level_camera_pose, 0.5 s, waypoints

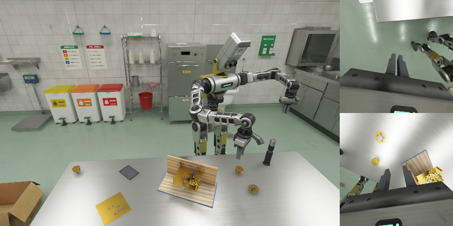R 370 625 759, 0 100 1, -66 1 -75, 34. L 864 595 1216, 0 100 0, -97 0 23, 7. Base. Camera 1650, 0 44 90, 100 0 0
R593656440500600501434501425034 L716649554500600500403500523007 B500500500

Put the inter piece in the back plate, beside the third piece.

R586656440500600501434501425034 L714649549500600500404500528008 B520502624
